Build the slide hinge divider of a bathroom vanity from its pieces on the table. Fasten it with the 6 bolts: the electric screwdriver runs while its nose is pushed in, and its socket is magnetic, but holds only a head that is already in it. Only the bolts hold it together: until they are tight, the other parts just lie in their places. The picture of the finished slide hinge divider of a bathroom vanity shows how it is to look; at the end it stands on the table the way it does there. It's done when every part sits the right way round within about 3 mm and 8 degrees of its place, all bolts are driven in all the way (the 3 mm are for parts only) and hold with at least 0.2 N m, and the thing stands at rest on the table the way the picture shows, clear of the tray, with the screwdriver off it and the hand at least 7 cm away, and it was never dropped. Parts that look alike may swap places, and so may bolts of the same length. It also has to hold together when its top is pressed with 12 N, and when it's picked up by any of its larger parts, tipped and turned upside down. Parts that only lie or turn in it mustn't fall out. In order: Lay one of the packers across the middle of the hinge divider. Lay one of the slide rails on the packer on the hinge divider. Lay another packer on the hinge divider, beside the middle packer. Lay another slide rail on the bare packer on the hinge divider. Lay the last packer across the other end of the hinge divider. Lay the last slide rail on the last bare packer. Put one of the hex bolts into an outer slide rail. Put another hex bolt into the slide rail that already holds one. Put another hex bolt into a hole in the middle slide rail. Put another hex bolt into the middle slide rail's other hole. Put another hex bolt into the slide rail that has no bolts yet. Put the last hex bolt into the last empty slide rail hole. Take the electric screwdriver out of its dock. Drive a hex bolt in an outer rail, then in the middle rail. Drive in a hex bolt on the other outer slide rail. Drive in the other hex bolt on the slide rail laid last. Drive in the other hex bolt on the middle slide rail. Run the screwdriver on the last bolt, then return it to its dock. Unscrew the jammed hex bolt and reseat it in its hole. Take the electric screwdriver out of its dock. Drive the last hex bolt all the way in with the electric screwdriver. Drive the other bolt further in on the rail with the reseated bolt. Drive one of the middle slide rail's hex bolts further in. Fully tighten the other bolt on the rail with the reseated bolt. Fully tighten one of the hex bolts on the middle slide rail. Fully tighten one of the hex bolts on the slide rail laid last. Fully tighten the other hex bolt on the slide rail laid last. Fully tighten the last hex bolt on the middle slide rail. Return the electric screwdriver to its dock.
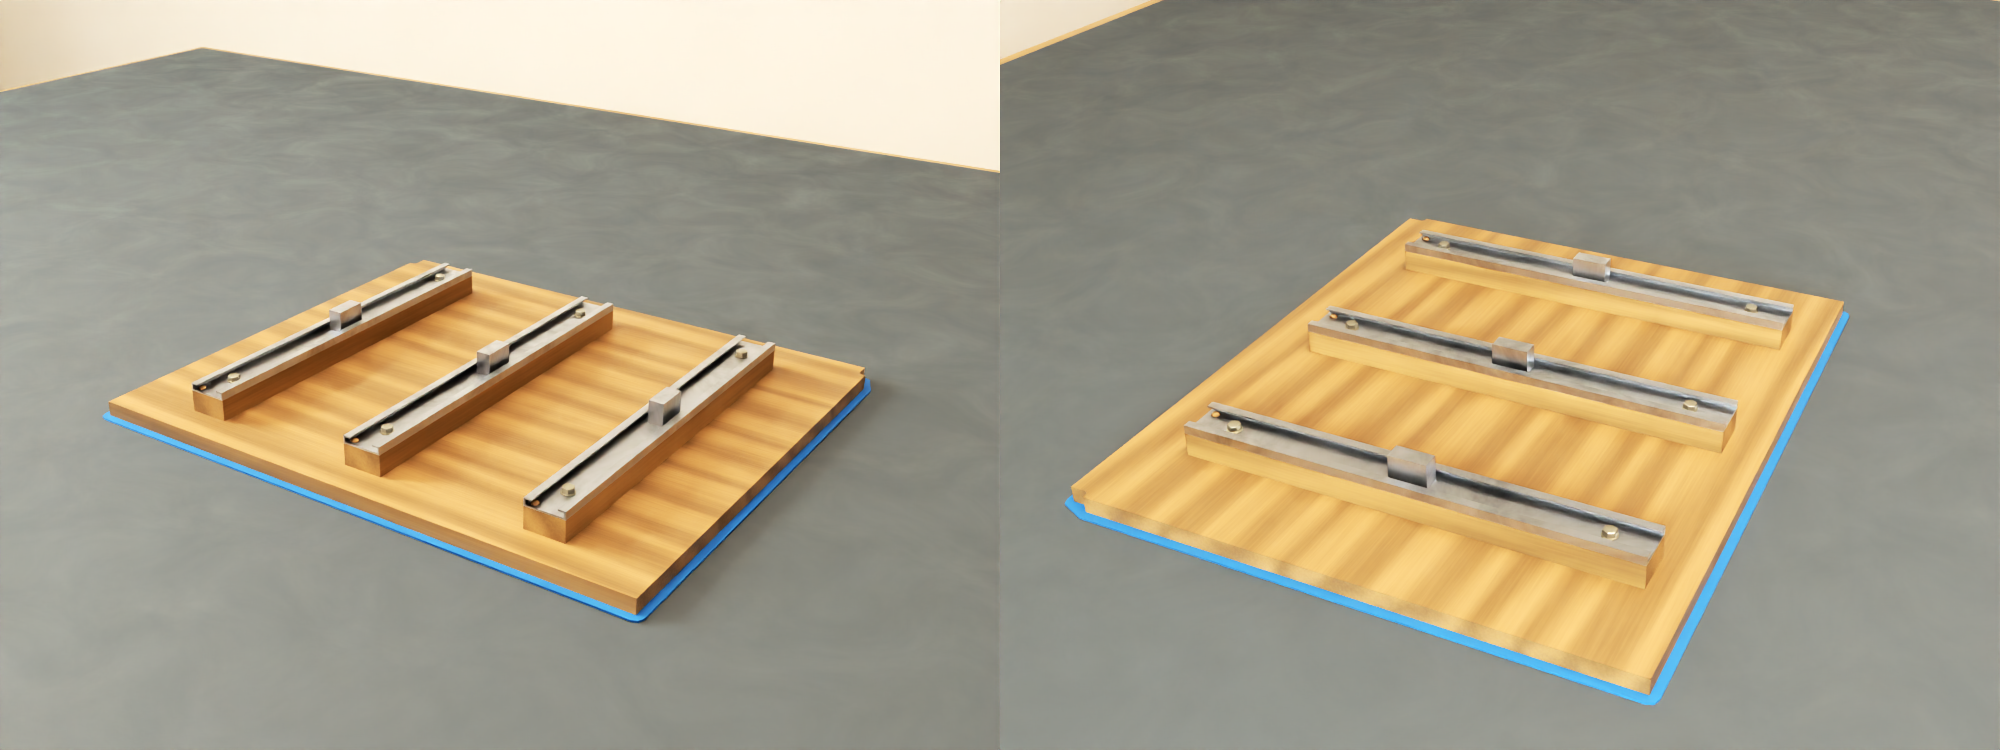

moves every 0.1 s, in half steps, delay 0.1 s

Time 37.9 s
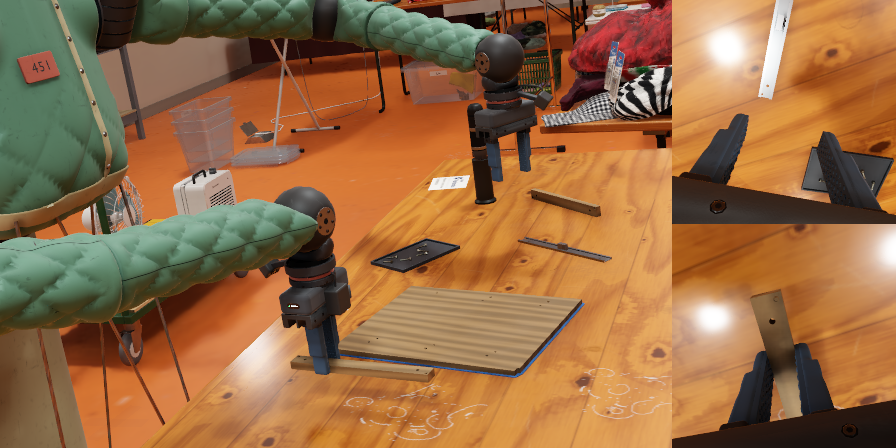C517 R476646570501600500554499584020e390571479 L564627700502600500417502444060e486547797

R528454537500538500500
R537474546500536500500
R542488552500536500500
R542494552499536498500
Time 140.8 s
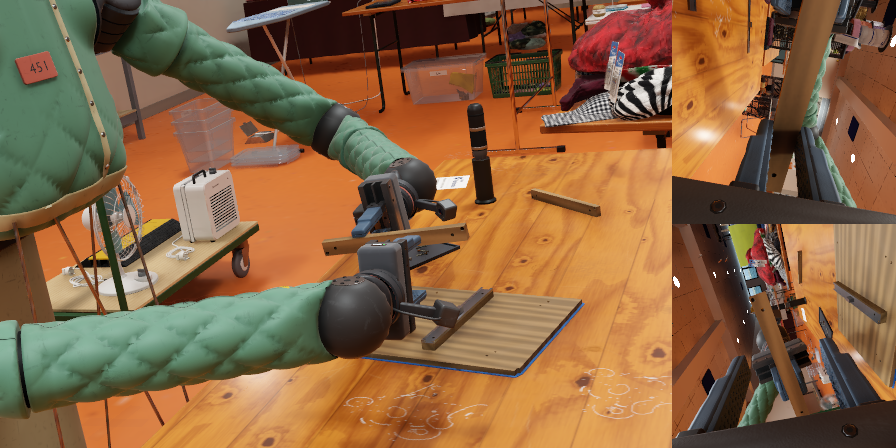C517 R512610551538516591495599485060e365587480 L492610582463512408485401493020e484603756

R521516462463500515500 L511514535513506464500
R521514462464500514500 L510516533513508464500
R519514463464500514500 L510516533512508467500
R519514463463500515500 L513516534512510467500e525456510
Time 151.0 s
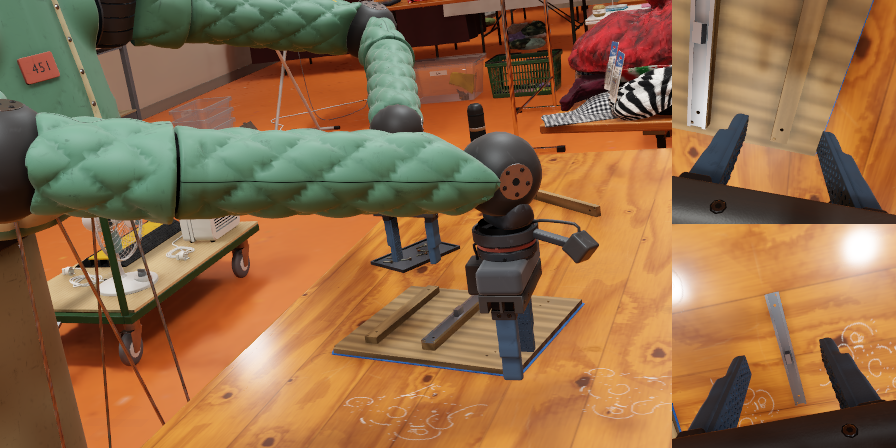C517 R533627504500600500464500407060e411541481 L514639641501600499416501554060e507554763

L502476504
hold
hold
hold
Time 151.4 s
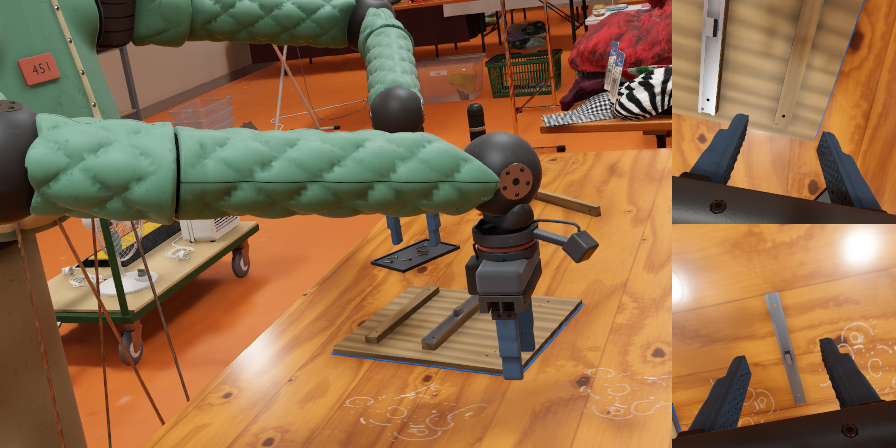C517 R533627504500600500464500407060e411541481 L515634642501600500416501554060e508551764

hold
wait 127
R489508505
R479526511498500501462
R464548518
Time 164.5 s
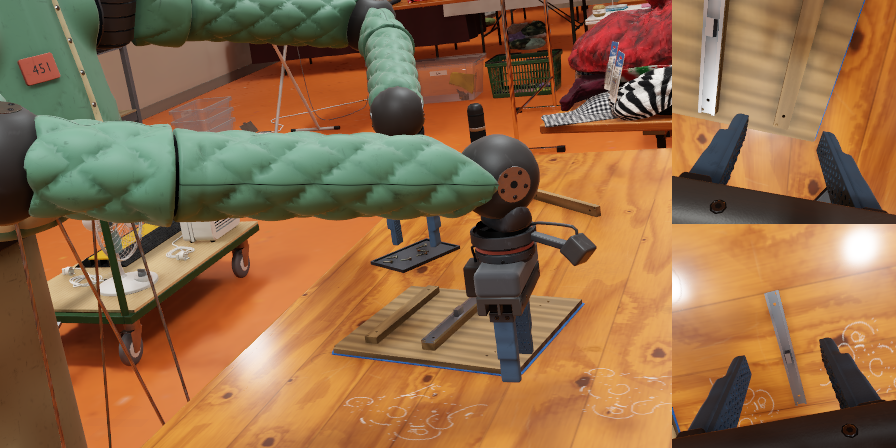C517 R532629505499600500464500407060e410542481 L515634642501600500416501554060e508551764

R456566524500498500500e496532505
R451578527
R450582530
R456580524
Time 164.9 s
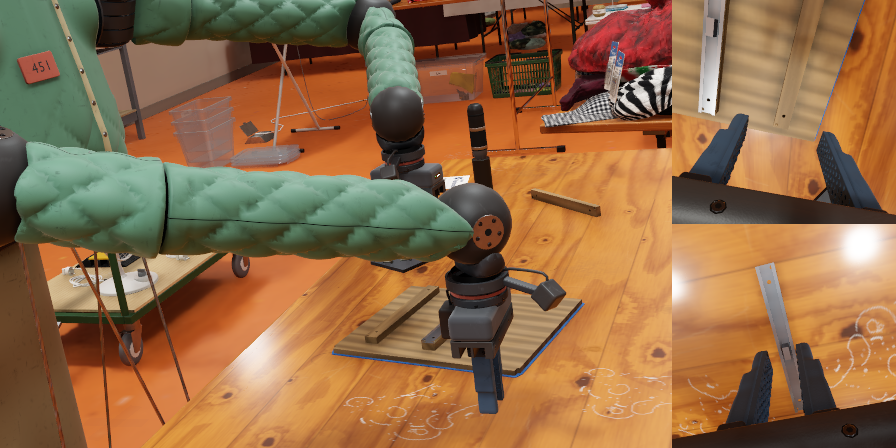C517 R523644510499600499465499406022e406546480 L515634642501600500416501554060e508551764

R472568516
R484552508
R489540505
R496520500
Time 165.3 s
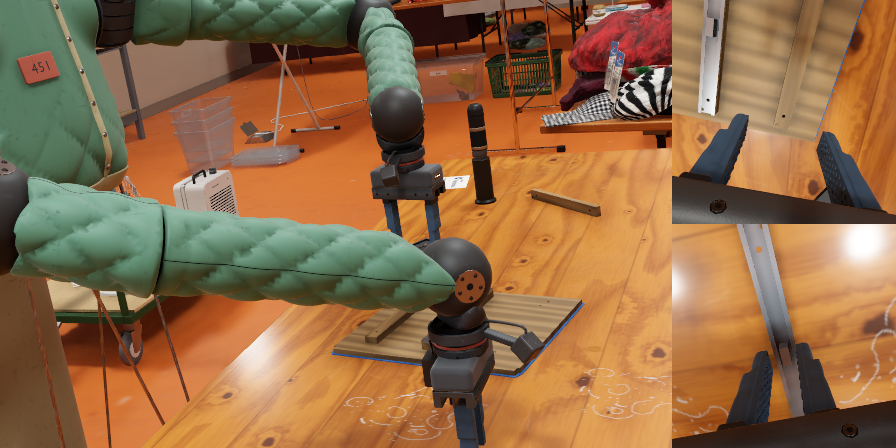C517 R518658513499600500465499406022e404554480 L515634642501600500416501554060e508551764

hold
R498498501
R498498501500500500478
hold
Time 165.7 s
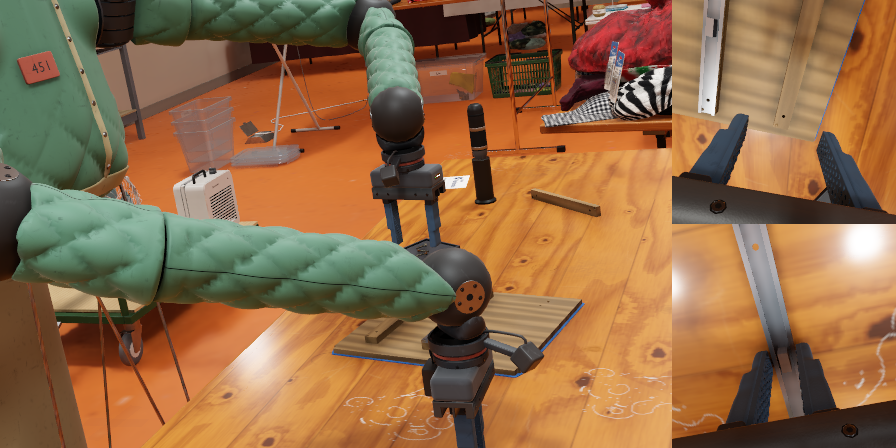C517 R518660513499600500465499406022e404555481 L515634642501600500416501554060e508551764

hold
R498496501
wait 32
R498492501 L500496504500498500500
R496470502500498500500 L509494522500496500500
